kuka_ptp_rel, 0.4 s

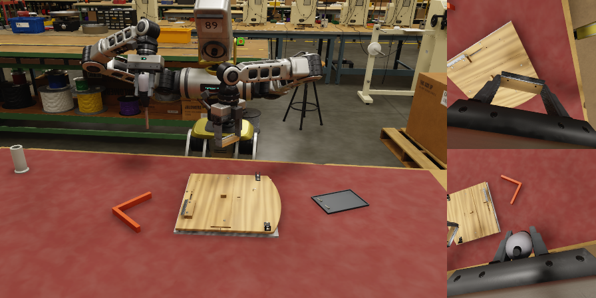R joints 125 49 -80 113 -78 103 -114, 398 -189 294, 44 0 -90, 0 -100 0, 33. L joints 119 27 -104 92 -64 90 115, 444 98 170, 0 1 -100, -81 59 1, 79. Torso joints 247. Base. Camera 1506 226 628, -90 -12 -42, -14 99 0

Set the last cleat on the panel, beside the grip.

R: GRIP(23.5)
L: PTP_REL {A1 -6.38, A2 -13.64, A3 -4.73, A4 -13.37, A5 -1.15, A6 -6.68, A7 23.95}
L: GRIP(69.4)
